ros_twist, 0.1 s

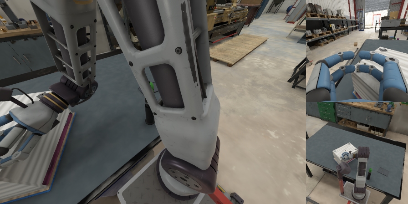R 588 369 205, -35 93 -12, 94 35 -5, 9, tips 18 -13 131, 18 12 130, -18 12 131, -18 -12 131. Base. Camera 311 138 439, 53 -45 -72, -65 -76 0

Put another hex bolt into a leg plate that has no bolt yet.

twist: {linear: {x: 0.047, y: -0.147, z: 0.005}, angular: {x: -0.49, y: -0.12, z: -0.15}}
gripper: {position: 0.008}
thumb: {thumb_x: 0.000, thumb_y: 0.000, thumb_z: 0.000}
index: {index_x: 0.000, index_y: 0.000, index_z: 0.000}
middle: {middle_x: 0.000, middle_y: 0.000, middle_z: 0.000}
ring: {ring_x: 0.000, ring_y: 0.000, ring_z: 0.000}
cmd_vel: {linear: {x: 0.000, y: 0.000}, angular: {z: 0.00}}
